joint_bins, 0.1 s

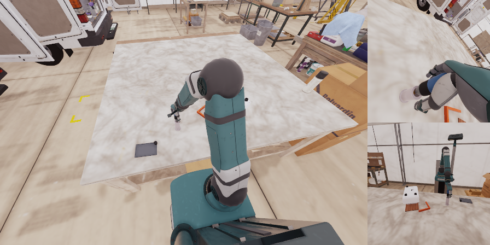R joints -12 26 120 2 -5, 553 120 142, -7 -6 -100, 96 27 -8, 70, tips 15 4 124, 24 89 125, 7 89 125. Torso joints 618. Base. Camera 13 161 800, 59 -10 -80, -17 -99 0

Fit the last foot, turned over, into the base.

128 124 128 133 128 186 128 128 128 128 128 128 128 128 128 128 128 128 128
